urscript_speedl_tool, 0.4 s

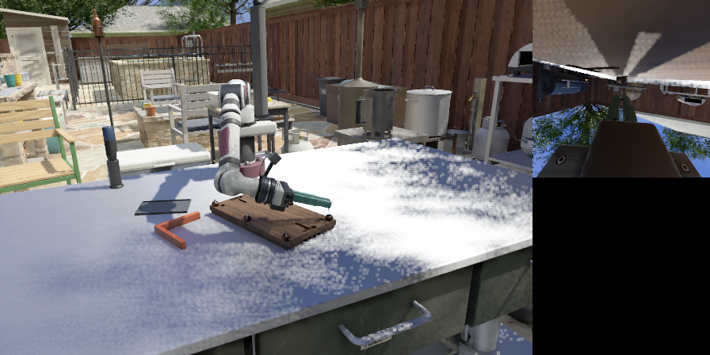R 135 372 920, 95 28 10, -11 0 99, 6. Camera 444, -1 31 95, 100 3 0

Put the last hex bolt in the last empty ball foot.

speedl(in_tool([0.019, -0.007, 0.006, -0.01, 0.01, 0.05]), a=5)
rq_move(255)
